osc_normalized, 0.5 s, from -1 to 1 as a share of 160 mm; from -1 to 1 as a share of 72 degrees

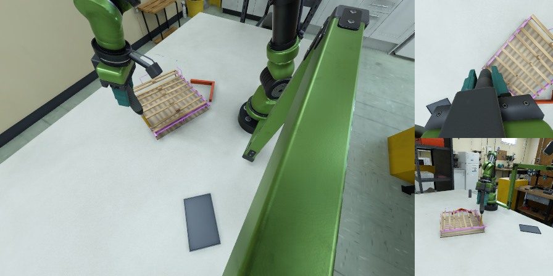R 370 297 226, 27 14 -95, 47 -88 0, 34. Camera 12 444 528, 23 -41 -88, -87 -49 0

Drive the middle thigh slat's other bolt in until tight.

[0.015, -0.007, -0.007, 0.000, 0.000, 0.000, 1.00]
